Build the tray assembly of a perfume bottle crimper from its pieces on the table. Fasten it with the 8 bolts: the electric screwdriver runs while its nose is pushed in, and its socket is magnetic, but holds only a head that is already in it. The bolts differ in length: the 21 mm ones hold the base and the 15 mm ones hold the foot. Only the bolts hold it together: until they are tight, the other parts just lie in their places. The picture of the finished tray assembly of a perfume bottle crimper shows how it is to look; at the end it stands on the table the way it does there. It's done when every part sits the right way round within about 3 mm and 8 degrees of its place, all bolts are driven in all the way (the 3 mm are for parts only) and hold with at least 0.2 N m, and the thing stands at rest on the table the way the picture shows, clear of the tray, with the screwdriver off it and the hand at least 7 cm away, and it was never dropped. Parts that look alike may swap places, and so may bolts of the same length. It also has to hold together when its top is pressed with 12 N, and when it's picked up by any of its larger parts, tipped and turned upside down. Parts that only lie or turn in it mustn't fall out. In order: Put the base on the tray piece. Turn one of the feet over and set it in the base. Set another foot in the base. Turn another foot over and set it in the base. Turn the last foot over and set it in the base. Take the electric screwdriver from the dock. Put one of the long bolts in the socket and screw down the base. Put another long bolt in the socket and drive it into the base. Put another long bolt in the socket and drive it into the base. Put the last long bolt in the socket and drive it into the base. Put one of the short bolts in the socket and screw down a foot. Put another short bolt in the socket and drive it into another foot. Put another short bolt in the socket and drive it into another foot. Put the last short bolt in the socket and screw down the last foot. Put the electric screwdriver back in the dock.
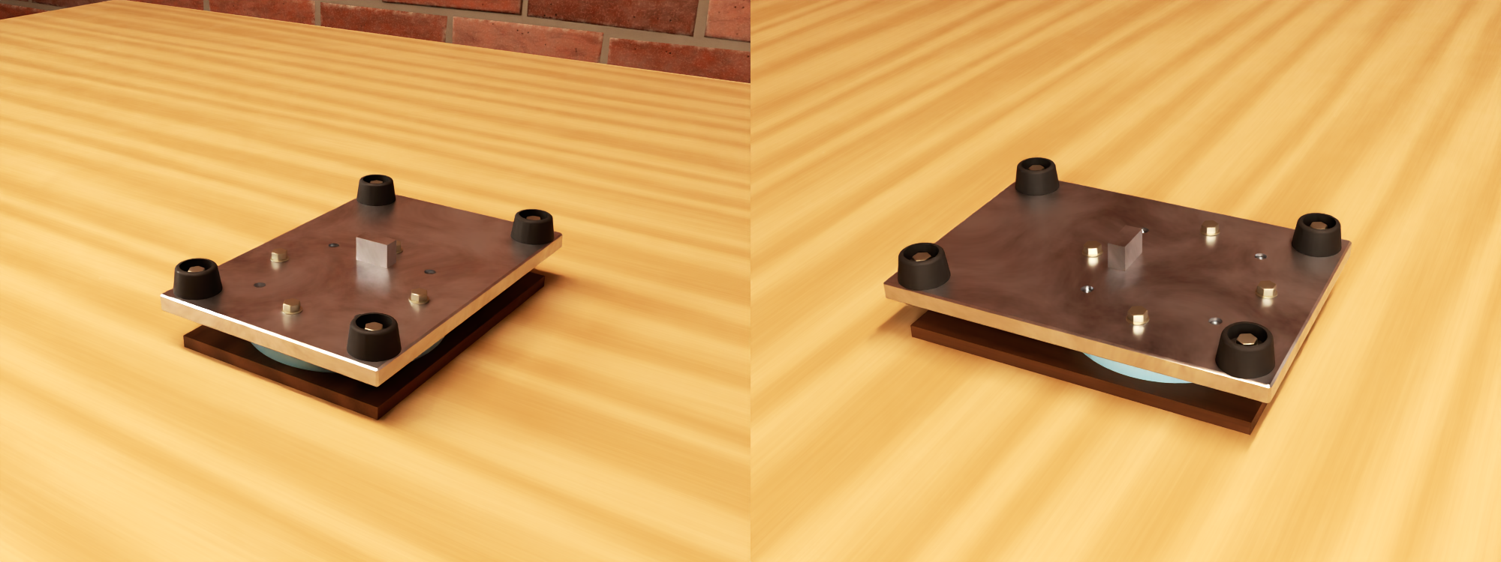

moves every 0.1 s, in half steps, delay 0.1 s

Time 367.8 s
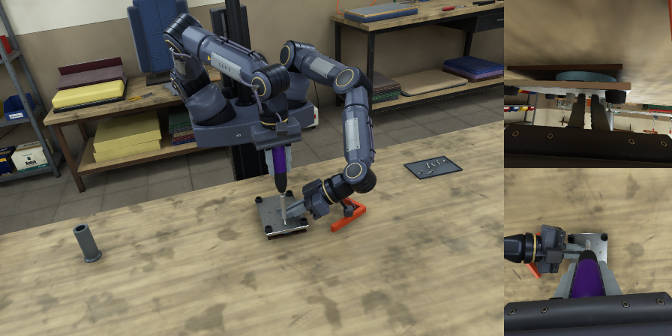C530 R503623453500600498403499476032e451545509 L503663460414551509489500401008e565597523

hold
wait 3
R496498501
hold
hold
hold
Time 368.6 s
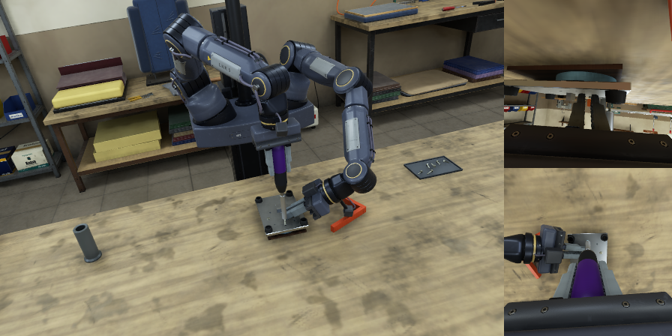C530 R503624453500600498403499476032e451545509 L503663460414551509489500401008e565597523

hold
hold
R498496502
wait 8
R502498502
R502500502
R500500502
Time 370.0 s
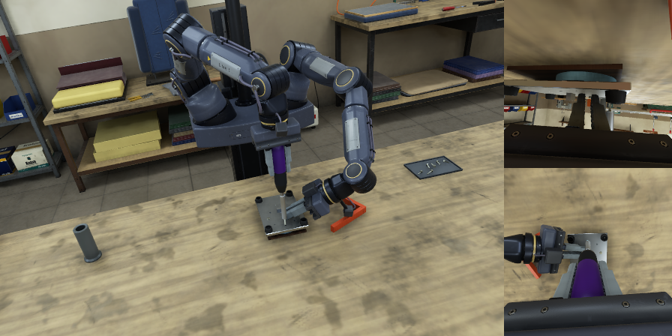C530 R503624453500600498403499476032e451545509 L503663460414551509489500401008e565597523

R498502502
R498502502
R498502502
R500500502
R499500504
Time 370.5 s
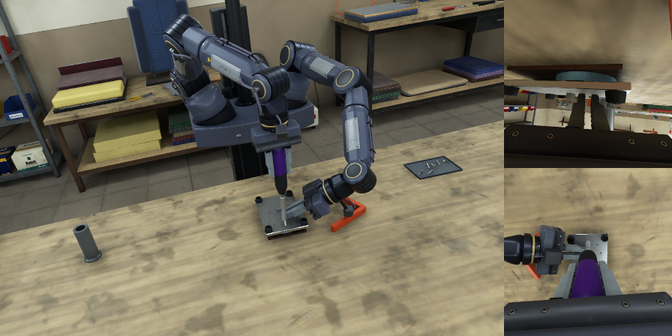C530 R503625453500600498403499476032e451545509 L503663460414551509489500401008e565597523

hold
R498496502
hold
hold
R500498502
